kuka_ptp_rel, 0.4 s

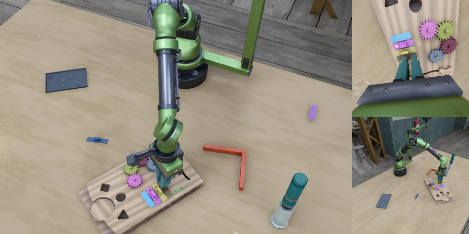R joints -8 39 15 87 -34 63 -133, 472 145 67, 7 -5 -100, -55 -83 1, 12. Camera 936 397 993, -57 -26 -78, -42 91 0

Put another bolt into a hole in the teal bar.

PTP_REL {A1 -6.78, A2 -13.89, A3 -14.77, A4 25.76, A5 -10.99, A6 -34.04, A7 38.33}
GRIP(11.8)
